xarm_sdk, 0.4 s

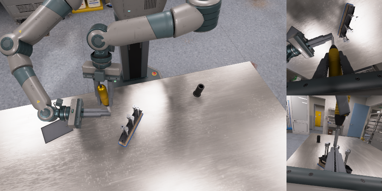R 564 -271 178, 18 98 -10, 98 -18 0, 2. L 574 -266 301, 39 -13 -91, 34 94 1, 33. Camera 922 -217 922, -48 15 -87, 25 97 3
right.set_servo_cartesian([563.9, -271.4, 178.3, 179.8, -84.4, 79.9])
right.set_gripper_position(11)
left.set_servo_cartesian([574.2, -265.5, 301.2, 179.5, 24.5, 160.0])
left.set_gripper_position(221)

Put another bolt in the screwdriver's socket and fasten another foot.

right.set_servo_cartesian([564.3, -271.1, 181.4, 178.9, -84.9, 80.7])
right.set_gripper_position(0)
left.set_servo_cartesian([573.6, -265.7, 298.4, 179.7, 24.4, 160.1])
left.set_gripper_position(2)
